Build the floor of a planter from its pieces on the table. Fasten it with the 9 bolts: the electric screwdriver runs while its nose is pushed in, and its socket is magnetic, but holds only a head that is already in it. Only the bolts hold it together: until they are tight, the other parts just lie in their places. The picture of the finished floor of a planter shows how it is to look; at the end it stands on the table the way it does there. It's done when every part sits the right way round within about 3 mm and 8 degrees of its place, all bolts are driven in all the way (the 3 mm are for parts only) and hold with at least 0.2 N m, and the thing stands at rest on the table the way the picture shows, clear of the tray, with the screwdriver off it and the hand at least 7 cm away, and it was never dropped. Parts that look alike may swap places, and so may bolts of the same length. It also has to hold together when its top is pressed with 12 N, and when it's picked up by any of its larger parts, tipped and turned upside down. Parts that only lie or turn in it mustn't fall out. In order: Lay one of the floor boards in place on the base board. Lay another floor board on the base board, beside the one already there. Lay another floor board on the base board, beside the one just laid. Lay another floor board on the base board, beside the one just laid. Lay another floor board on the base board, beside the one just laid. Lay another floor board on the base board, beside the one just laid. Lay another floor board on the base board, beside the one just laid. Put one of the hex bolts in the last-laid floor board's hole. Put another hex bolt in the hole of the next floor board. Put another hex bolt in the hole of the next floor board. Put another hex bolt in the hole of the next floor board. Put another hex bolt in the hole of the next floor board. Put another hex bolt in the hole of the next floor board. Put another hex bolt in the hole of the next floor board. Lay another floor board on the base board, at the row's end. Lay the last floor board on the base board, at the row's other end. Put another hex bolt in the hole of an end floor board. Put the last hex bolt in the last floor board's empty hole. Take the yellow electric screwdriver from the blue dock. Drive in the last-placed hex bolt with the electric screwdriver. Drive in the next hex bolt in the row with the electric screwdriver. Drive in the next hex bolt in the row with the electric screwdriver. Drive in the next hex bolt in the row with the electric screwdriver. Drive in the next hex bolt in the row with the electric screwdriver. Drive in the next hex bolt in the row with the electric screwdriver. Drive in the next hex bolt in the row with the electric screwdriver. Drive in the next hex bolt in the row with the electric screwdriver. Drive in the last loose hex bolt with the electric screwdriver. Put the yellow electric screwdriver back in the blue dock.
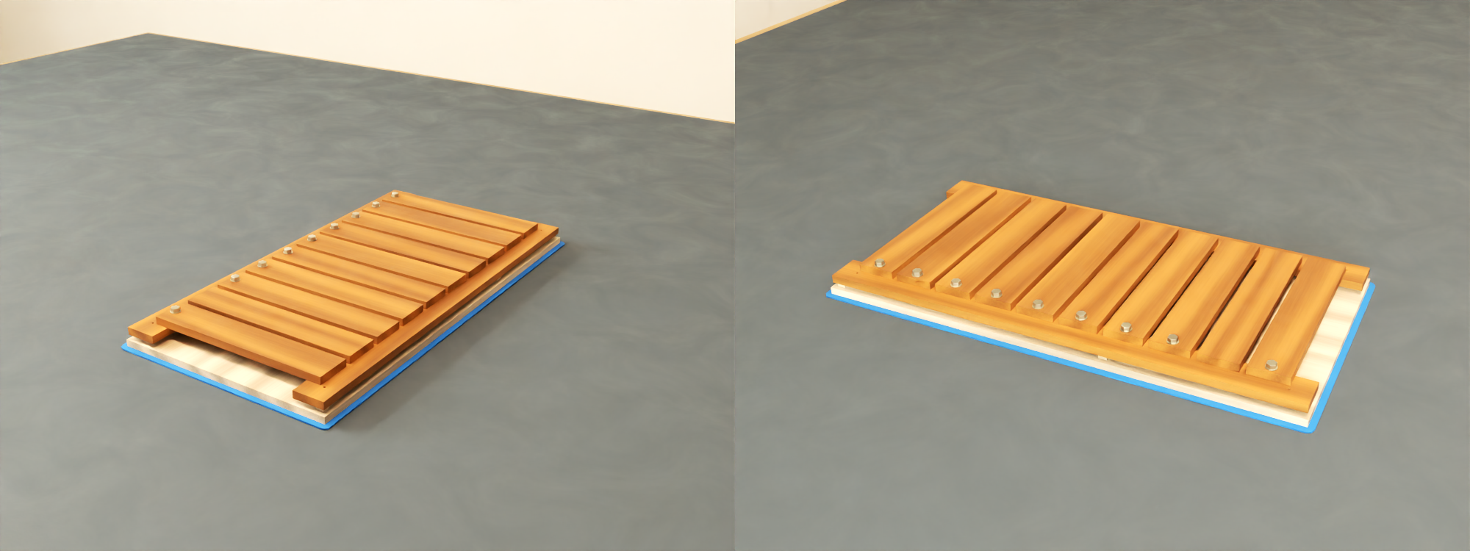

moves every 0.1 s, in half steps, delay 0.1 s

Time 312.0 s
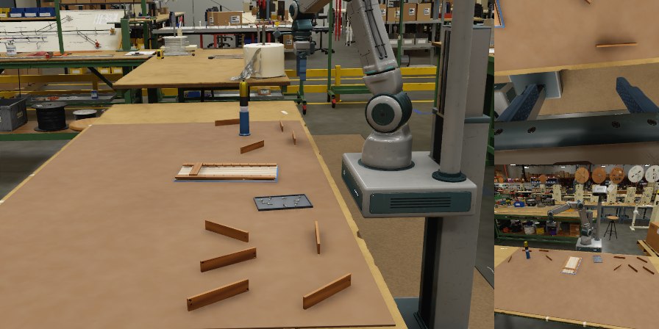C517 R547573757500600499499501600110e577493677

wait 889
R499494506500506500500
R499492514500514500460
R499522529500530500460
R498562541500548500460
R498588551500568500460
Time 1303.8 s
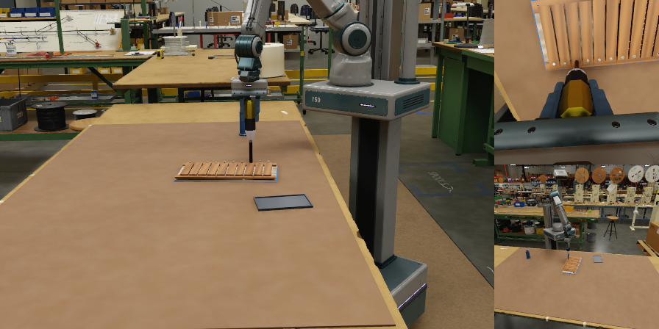C517 R501598698501600499400501508033e529466736

R498506501
hold
R498508501
hold
hold
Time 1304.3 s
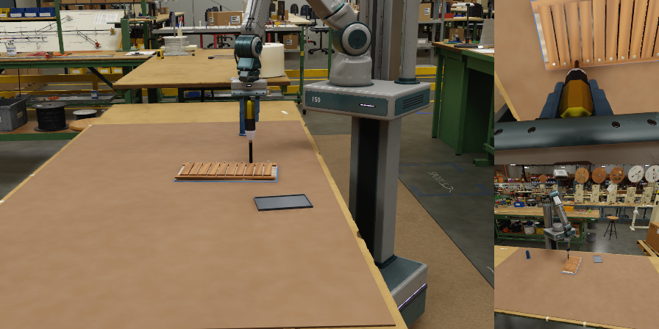C517 R501598698501600499400501508033e529466736

hold
R500506500
hold
R500506502
hold
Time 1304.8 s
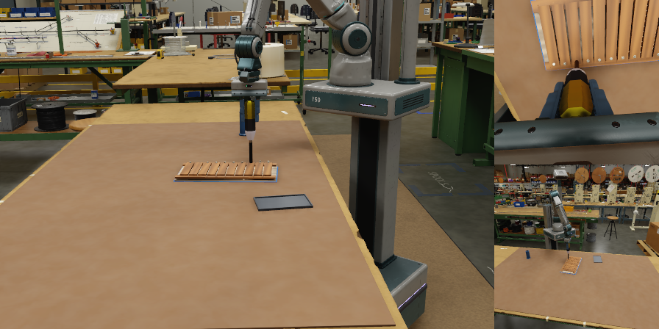C517 R501598697501600500400501508033e529466736

hold
hold
hold
hold
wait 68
R498500501
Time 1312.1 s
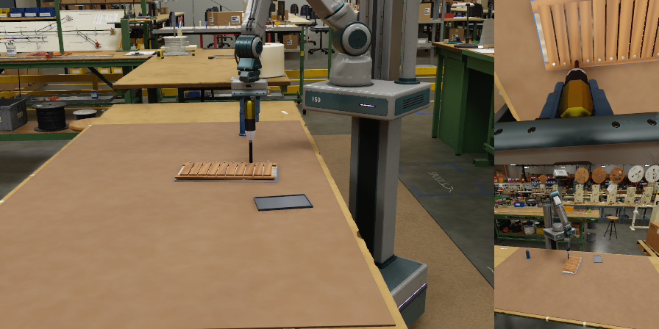C517 R501598698501600499400501508033e529466736

R498492501
R500484502
R501478502
R516474500
R536480496
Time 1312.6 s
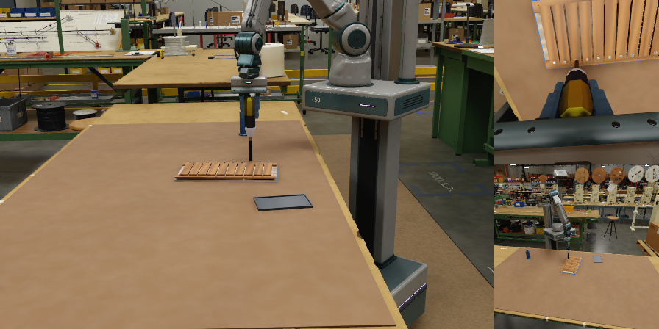C517 R501595698501600500400501509033e531464737

R538494495
R530504497
R515512499
R504512499
R500510500
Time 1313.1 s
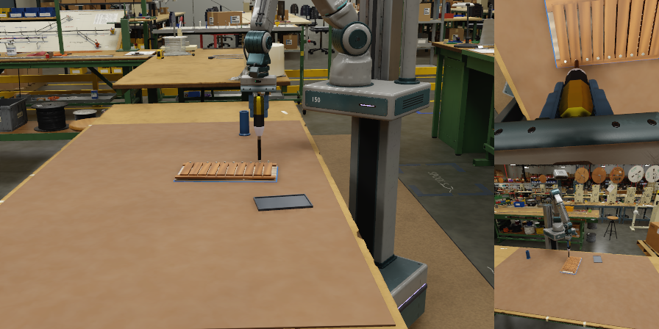C517 R508595697501600500400501508033e535461735

R500508500
R500510500
hold
R498508500
R498508501
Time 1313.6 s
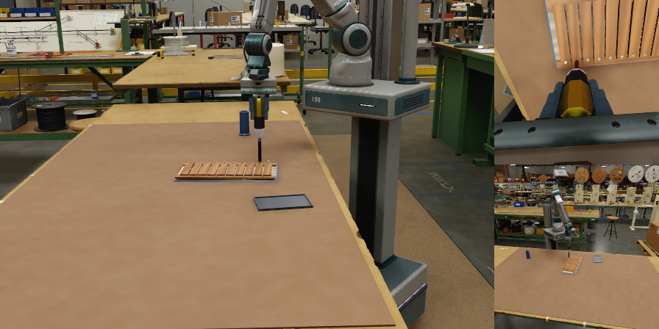C517 R508597697501600500400501508033e534462734

R500508502
R500508502
hold
hold
hold
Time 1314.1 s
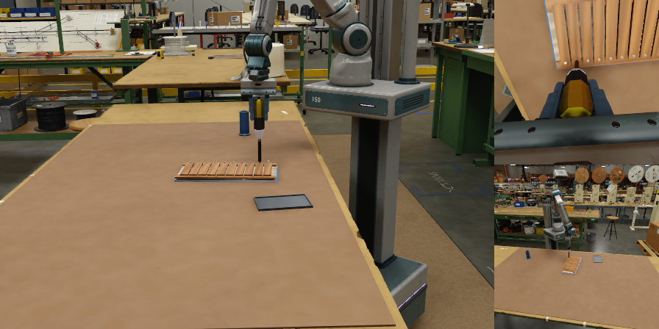C517 R508597697501600499400501508033e533463734

hold
hold
R500506502
hold
hold
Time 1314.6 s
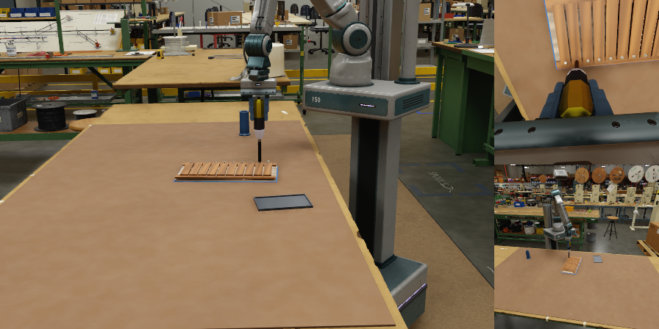C517 R508597697501600499400501508033e533463734

R500508502
hold
hold
hold
hold
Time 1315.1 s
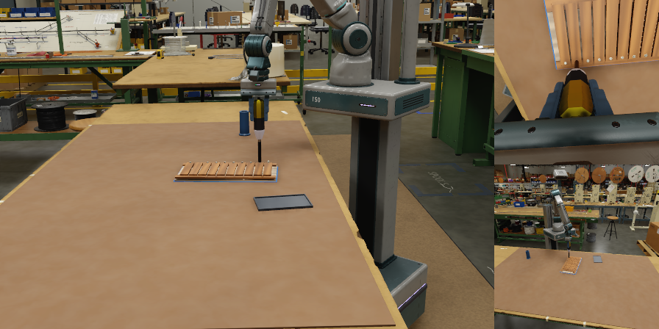C517 R508598697501600499400501508033e533463734

hold
hold
R500508500
hold
hold
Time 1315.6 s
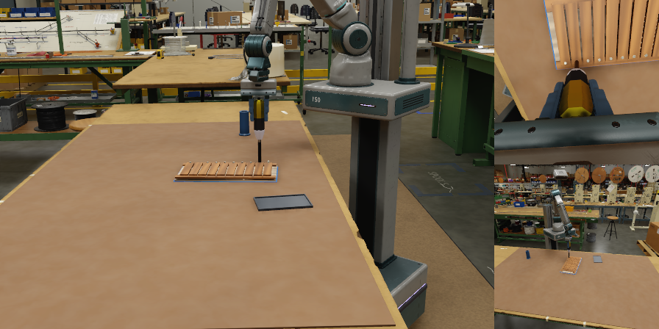C517 R508598697501600499400501509033e533463734

R500506502
hold
hold
hold
hold
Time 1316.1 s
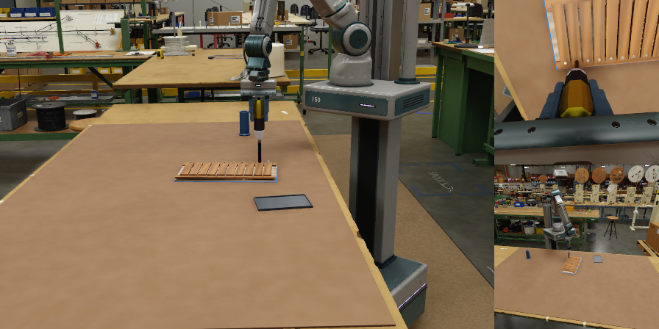C517 R508598697501600499400501509033e533463734

hold
R500506500
hold
hold
R500506502
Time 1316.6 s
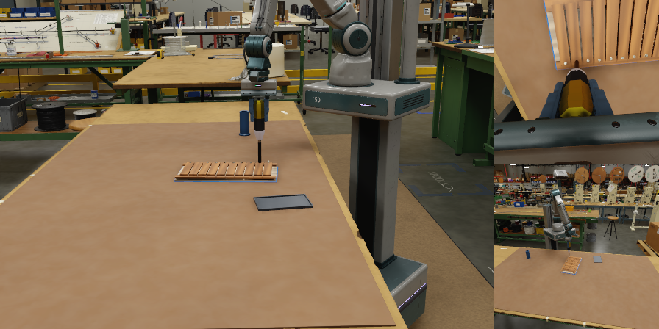C517 R508598697501600500400501508033e533463733

hold
R498506501
hold
R500506502
hold
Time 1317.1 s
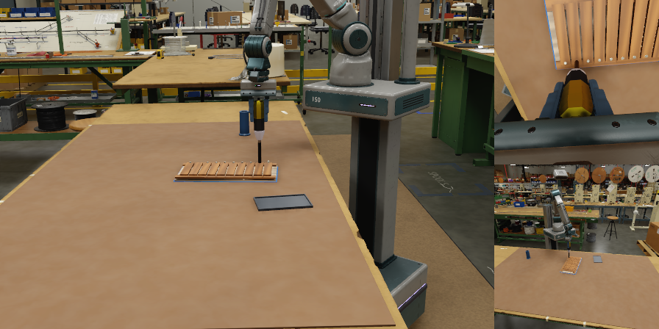C517 R508598697501600499400501507033e533464734

hold
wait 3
R498506501
hold
hold
hold
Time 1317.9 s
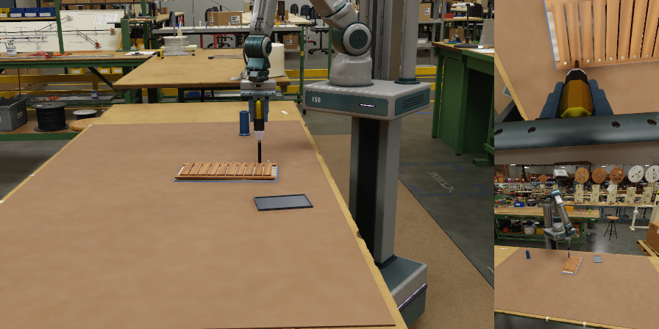C517 R508598697501600499400501508033e532464734

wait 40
R500498502
R500488502
R500482502
R501476502
R517474498
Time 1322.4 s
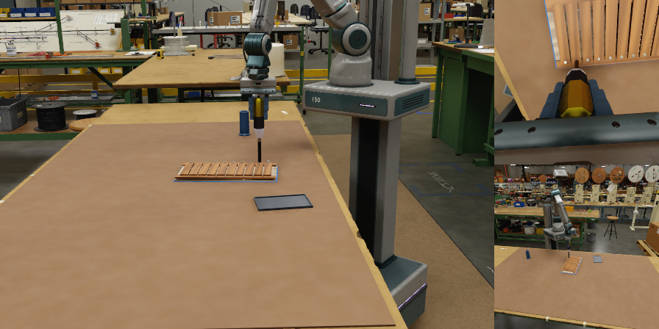C517 R508597697501600499400501508033e534462735

R534482494
R537496492
R528506496
R515512499
R504512499
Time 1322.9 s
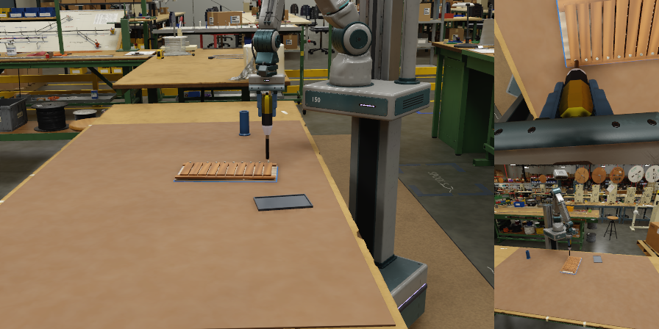C517 R515594696500600500400500508033e539459734

R500510500
R500508500
R501508502
R501508502
R500508502
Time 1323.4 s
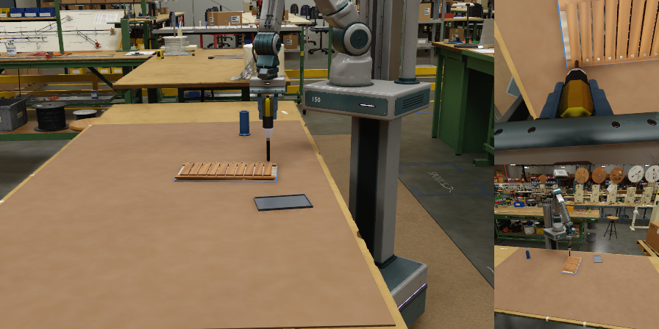C517 R515596696501600500400501508033e537460732

R498510500
R500510502
hold
R500506502
hold
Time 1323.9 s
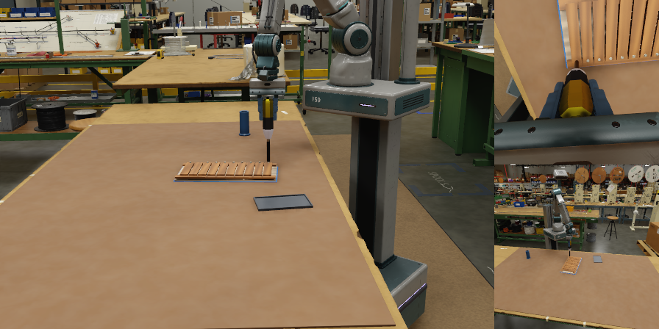C517 R515597696501600500400501508033e537461732

hold
hold
hold
hold
R500506502
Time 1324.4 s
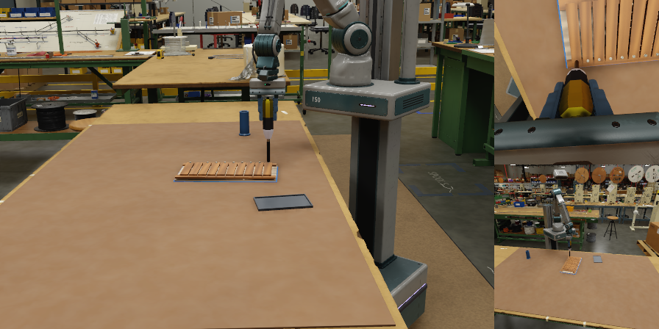C517 R515597696501600499400501508033e537461732

hold
hold
hold
R498506501
hold
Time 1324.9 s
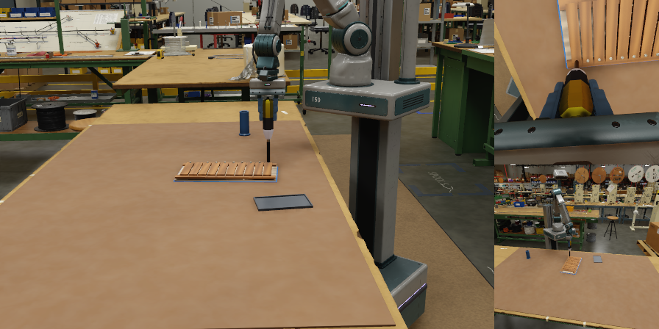C517 R515598696501600499400501508033e537461732

hold
hold
hold
hold
hold
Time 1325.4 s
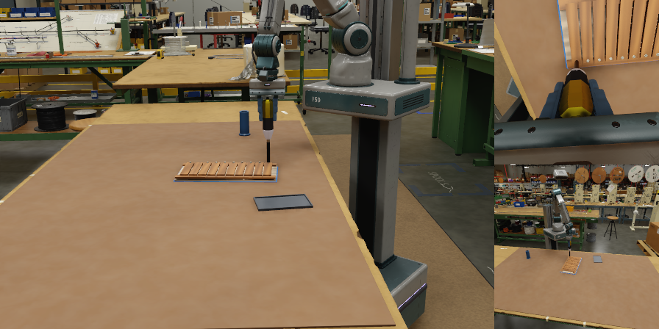C517 R515598696501600499400501508033e536461732

R498506501
hold
R500506502
R500506502
hold
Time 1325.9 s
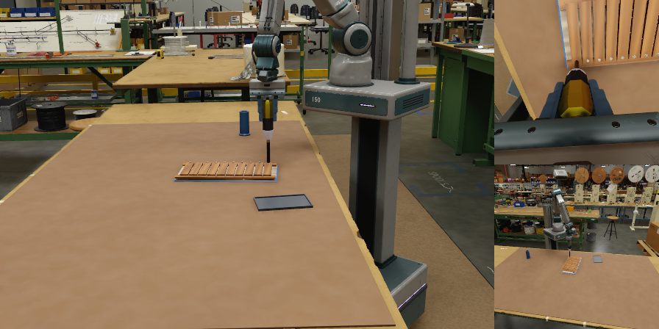C517 R515598696501600499400501508033e536461732

R498506500
hold
hold
hold
hold
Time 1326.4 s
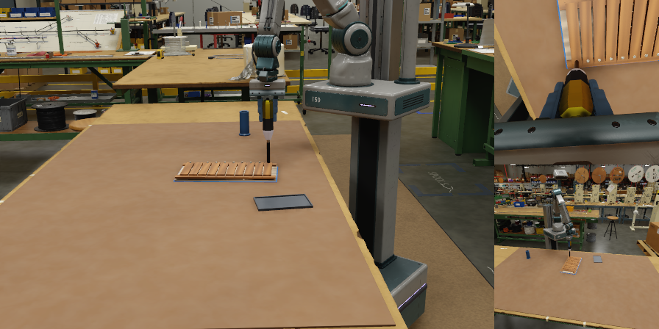C517 R515598696501600500400501508033e536462731

hold
R500506502
hold
hold
hold
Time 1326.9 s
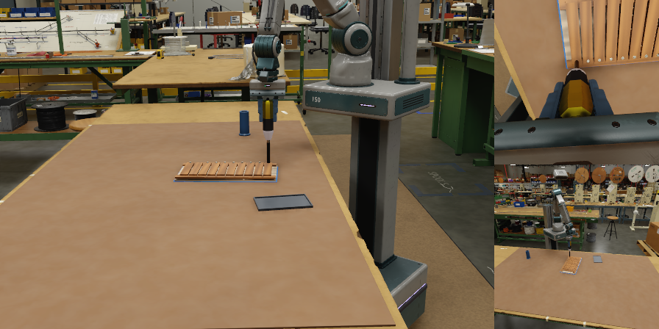C517 R515598696501600500400501507033e536462731

hold
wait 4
R498506500
hold
hold
hold
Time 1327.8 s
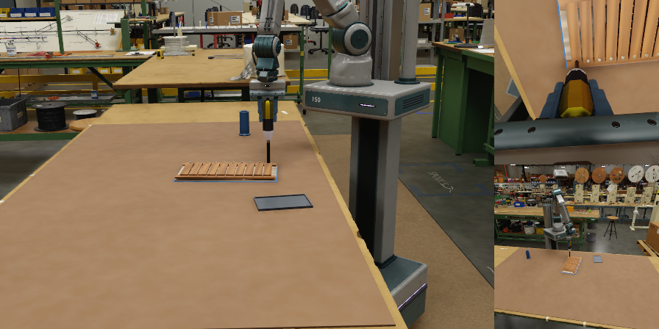C517 R515598696501600500400501508033e536462731

hold
hold
hold
hold
hold
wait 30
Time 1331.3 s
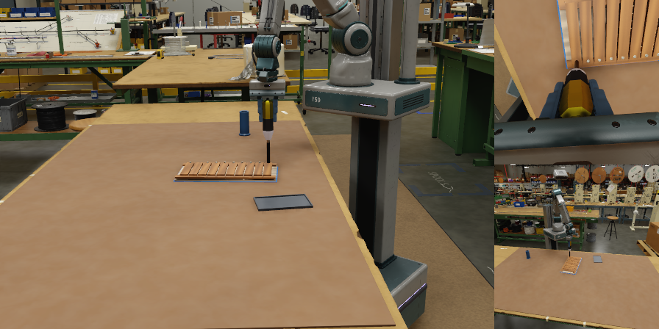C517 R515598696501600500400501509033e536462731

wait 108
R500498500
R500490500
R500480502
R500472502
R498454508500502500500
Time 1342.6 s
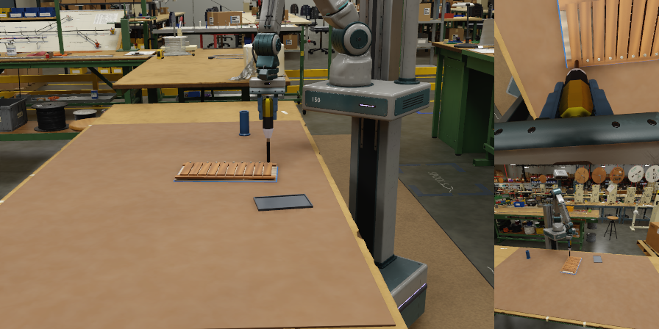C517 R515597696501600500400501508033e537461732

R498442518500506500500
R492444543500516500500
R488462575500528500500
R485480599500538500500
R482484609500546500500
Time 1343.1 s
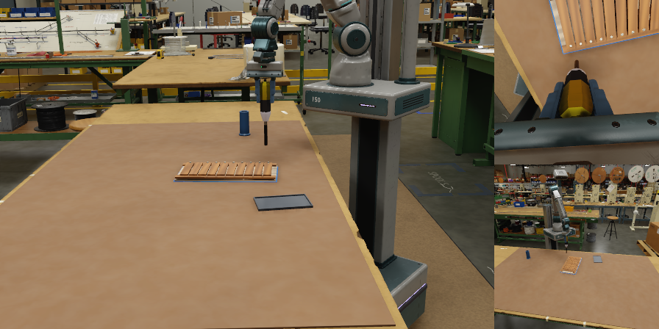C517 R513584708500600499403501523033e547453742

R482482611500552500500
R482482609500556500500
R483486607502560500500
R483486607502564500500
R485486607500566500500e516496535
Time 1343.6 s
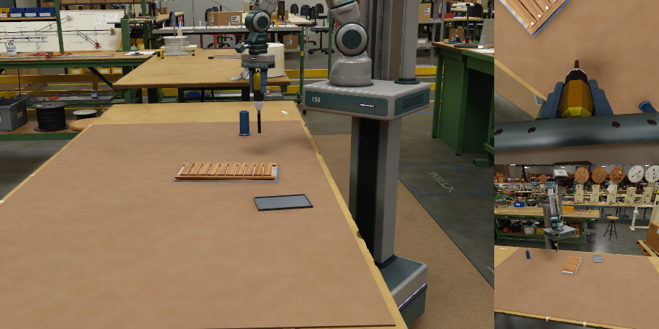C517 R508581736500600499426501567033e554449753

R485482605500568500500
R485484605500568498500
R484486603502568500500
R485488605502568500500
R485486605500568500500
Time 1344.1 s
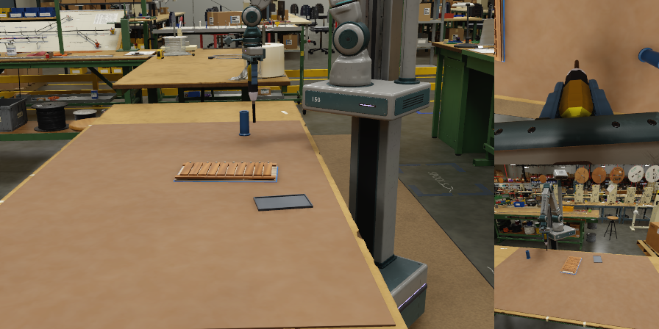C517 R504578761500600499473501596033e557449760

R486484603500566500500
R482484603502564500500
R482484603502562500500
R483482605500558500500
R485482605500552500500
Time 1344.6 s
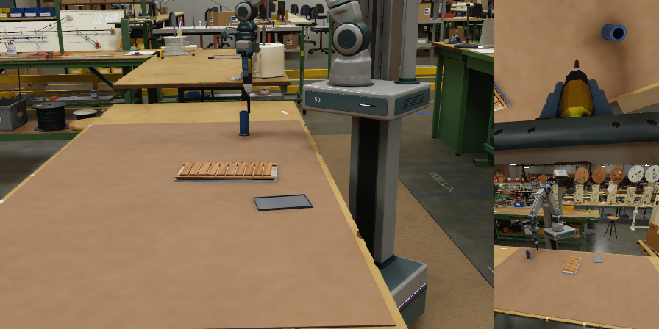C517 R499574792499600499538501593033e555450767

R486482603500544500500
R486484593502532500500
R486486583502520500500e487516536
R490500559500510500500
R496520532
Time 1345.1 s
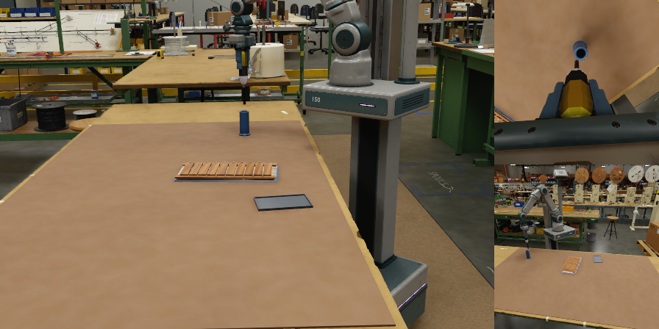C517 R495570816499600500564501577033e551455776

R498536510
R498540501
R498544500
R500548498
R503558497
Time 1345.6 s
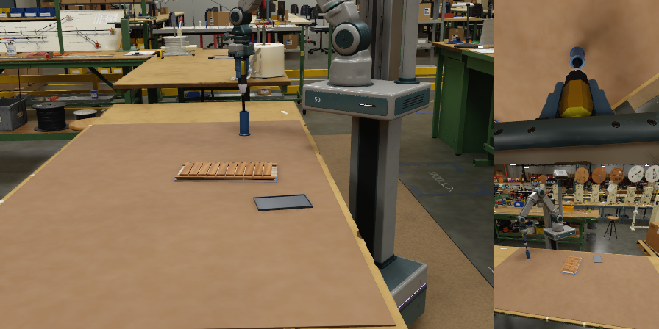C517 R495581819499600499564501576033e545459781

R505570497
R502568499
R502554499
R502536499
R502524499
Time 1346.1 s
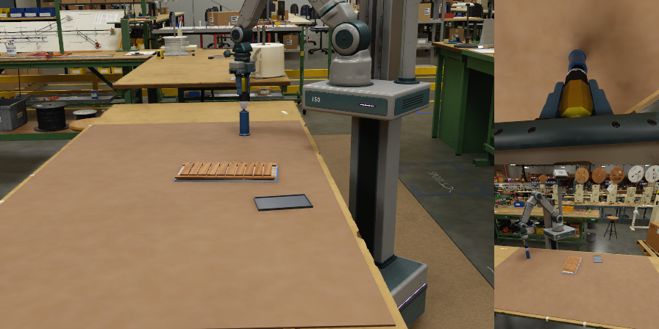C517 R495597819500600499564501576033e537467786

R502516499
R502510500
R502506500
hold
R500502498
